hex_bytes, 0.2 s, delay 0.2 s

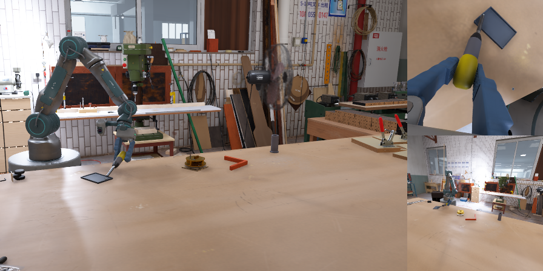R -383 490 1690, -10 84 -54, -99 -2 15, 34. Base. Camera 534, 0 22 98, 100 -1 0

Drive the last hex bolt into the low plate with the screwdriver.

810811834800800800FFF800800800
